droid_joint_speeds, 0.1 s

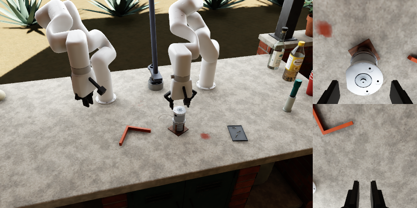R joints 56 -37 -54 127 -30 79 -32, 431 -411 270, 0 0 -100, 72 -69 0, 17. L joints -64 -36 94 118 39 65 10, 428 18 170, 1 0 -100, -2 -100 0, 74. Camera 1367 -335 930, -77 19 -61, 24 97 0

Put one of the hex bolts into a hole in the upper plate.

[0.00, 0.00, 0.00, 0.00, 0.00, 0.00, 0.00, 0.81, 0.04, 0.04, -0.06, -0.04, -0.06, 0.05, -0.05, 0.17]
